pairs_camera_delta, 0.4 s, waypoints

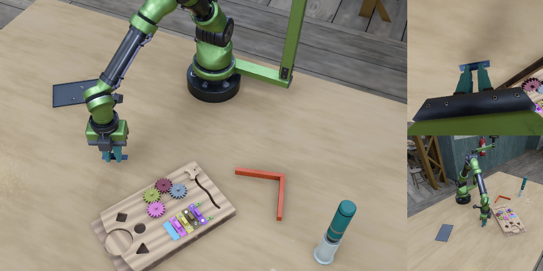R -239 54 1168, 0 63 78, 100 2 -1, 17. Camera 993, 0 -63 -78

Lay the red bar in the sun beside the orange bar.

position x=+60 y=+12 z=-48 rotation rx=+1.4 ry=-18.9 rz=-24.6 grip=-17
